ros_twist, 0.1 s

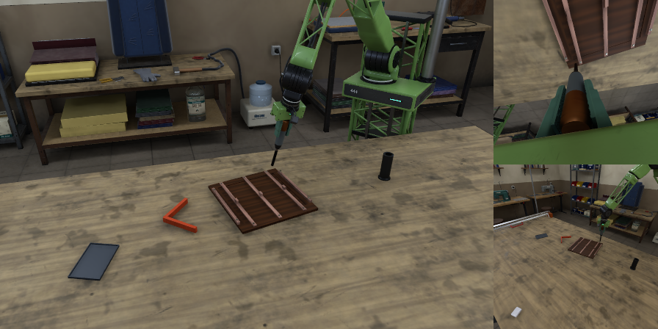R 835 -64 193, -4 -25 -97, 88 -47 9, 30. Base. Camera 2019 680 874, -69 -53 -50, -60 80 -1

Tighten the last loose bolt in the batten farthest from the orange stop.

twist: {linear: {x: -0.038, y: -0.021, z: 0.035}, angular: {x: 0.54, y: -0.04, z: 0.00}}
gripper: {position: 0.020}
cmd_vel: {linear: {x: 0.000, y: 0.000}, angular: {z: 0.00}}
